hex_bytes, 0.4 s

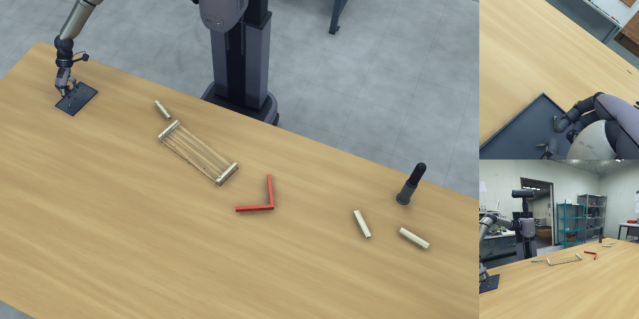R -670 1522 1260, 24 96 -13, -47 0 -88, 4, tips 15 27 90, 15 51 91, 6 36 62, -9 34 55. Base. Camera 1552, -1 85 53, 100 1 0

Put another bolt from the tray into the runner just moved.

7A181682280C8207D9F28800800800800800800800800800800800800800800800
